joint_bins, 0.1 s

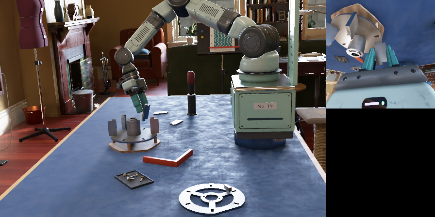R joints 33 60 36 90 -21 60 -146, 456 -66 122, -33 26 -91, -46 -88 -8, 32. Camera 162 1527 528, 13 -96 -25, -99 -12 -5

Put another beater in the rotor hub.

126 133 128 122 126 133 123 0
